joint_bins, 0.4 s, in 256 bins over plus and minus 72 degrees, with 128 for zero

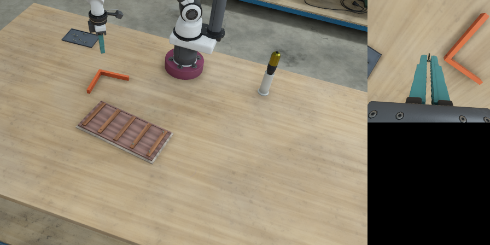R joints 66 27 118 -15 42 -18, 134 -320 851, -5 -1 -100, 82 57 -4, 6. Camera 1196 291 1781, -65 -14 -75, -31 95 9

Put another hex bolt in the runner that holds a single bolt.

99 113 150 126 104 173 1
